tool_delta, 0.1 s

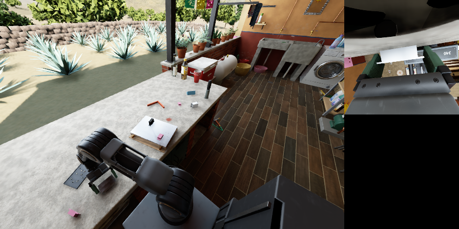R -362 708 218, 60 58 -55, 67 0 74, 94. Base. Head -50 42. Camera 733, 0 67 74, 100 0 0

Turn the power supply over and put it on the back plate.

R500500500500500500462 E501500
